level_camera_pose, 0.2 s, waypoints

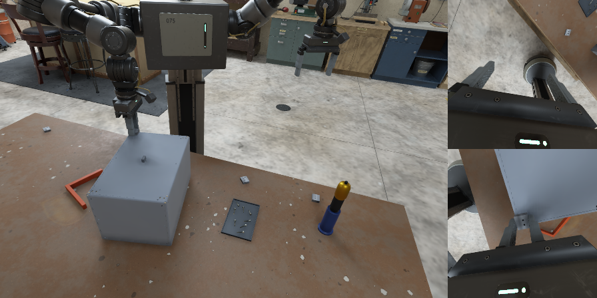R -284 478 753, 0 100 0, -8 0 -100, 25. L 331 296 896, 0 100 0, -98 0 -20, 110. Base. Camera 678, 3 58 81, 100 -5 0
R429619438500600500492500400025 L583574474500600500402500480110 B500500500

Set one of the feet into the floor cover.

R429620438500600500492500400037
